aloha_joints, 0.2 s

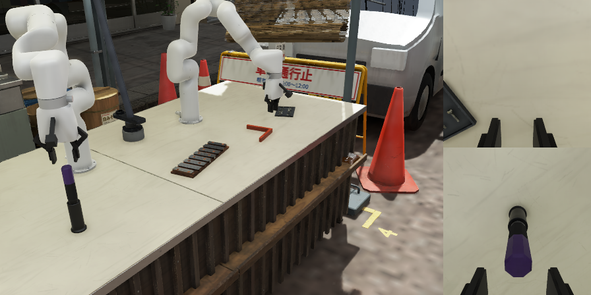R joints 19 -6 -52 116 -5 68 12, 435 -587 257, 0 0 -100, -68 -73 0, 54. L joints -4 8 -30 137 8 37 -45, 409 568 73, -1 -3 -100, -7 -100 3, 30. Camera 1492 -1143 757, -58 70 -41, 78 63 -3
[-0.078, 0.140, -0.524, 2.390, 0.147, 0.653, -0.790, 0.33, 0.335, -0.109, -0.902, 2.030, -0.088, 1.182, 0.218, 0.60]

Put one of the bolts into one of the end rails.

[-0.129, 0.238, -0.566, 2.286, 0.216, 0.671, -0.639, 0.33, 0.335, -0.108, -0.903, 2.029, -0.087, 1.182, 0.217, 0.60]
